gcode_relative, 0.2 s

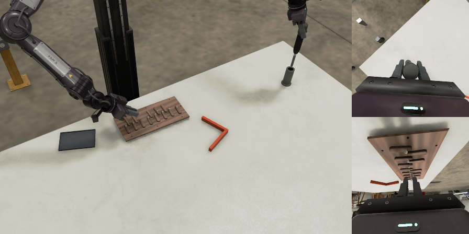R 394 -132 84, 3 73 -69, -100 4 0, 12. L 521 626 292, 33 27 -90, 65 -76 1, 34. Base. Camera 1350 -487 1148, -59 34 -74, 50 86 0

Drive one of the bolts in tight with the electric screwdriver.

T2 G91 G1 X-0.2 Y0.4 Z7.6 A0.0 B0.0 C0.0 S0.0
